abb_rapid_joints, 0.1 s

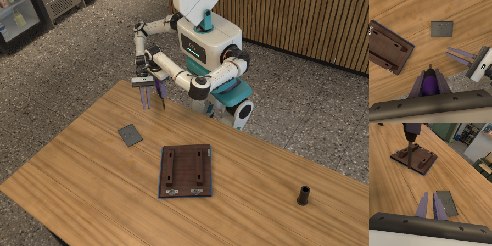R joints 41 62 -61 128 -118 41 -13, 434 -88 130, 40 65 -65, 91 -36 20, 16. L joints 101 17 -82 102 -76 98 -90, 379 14 269, -1 -1 -100, 4 -100 1, 31. Torso joints 354. Base. Camera 974 1223 1479, -34 -59 -74, -80 59 -10
T_ROB_R: MoveAbsJ [41.4,61.7,-61.0,127.6,-117.6,41.2,-13.1], vmax, fine, tool0;
T_ROB_R: g_MoveTo 16.0;
T_ROB_L: MoveAbsJ [101.4,16.8,-82.3,102.4,-76.4,97.7,-90.1], vmax, fine, tool0;
T_ROB_L: g_MoveTo 31.2;
Set_torso [354.2];
Set_base [0.0,0.0,0.0];

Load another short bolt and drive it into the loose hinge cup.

T_ROB_R: MoveAbsJ [51.8,51.1,-63.5,120.4,-114.9,59.3,-21.4], vmax, fine, tool0;
T_ROB_L: MoveAbsJ [100.1,25.2,-82.1,108.0,-76.8,98.5,-93.0], vmax, fine, tool0;
T_ROB_L: g_MoveTo 23.6;
